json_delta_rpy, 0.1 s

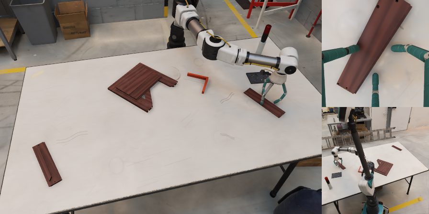R 683 -427 777, -2 -3 -100, 51 86 -3, 78, tips 0 -45 199, 39 23 199, -39 23 199. Base. Camera 456 -1519 1783, -23 61 -76, 93 36 1

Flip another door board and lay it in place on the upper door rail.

{"arm": {"position": {"x": -0.3, "y": -0.7, "z": -0.7}, "grip": 0.45}}
